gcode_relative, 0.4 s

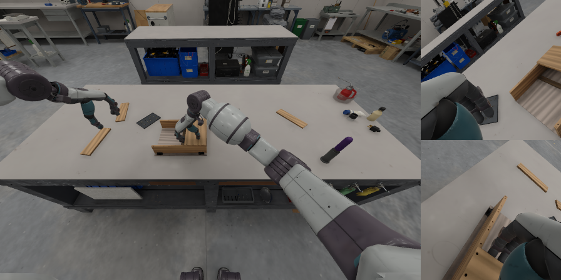R 700 115 97, 6 -21 -98, -2 98 -21, 67, tips 21 15 153, 30 102 155, 6 102 155. L 648 452 294, 0 0 -100, -96 27 0, 72, tips 21 -12 153, 30 -104 155, 6 -104 155. Base. Head 0 50. Camera 179 0 705, 64 0 -77, 0 -100 0

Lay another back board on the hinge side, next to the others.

T1 G91 G1 X0.0 Y5.6 Z15.9 A0.0 B0.0 C0.0 S66.2
T1 M100 (middle) -0.1 -0.3 -0.9
T2 G91 G1 X0.0 Y0.0 Z0.0 A0.0 B0.0 C0.0 S72.3
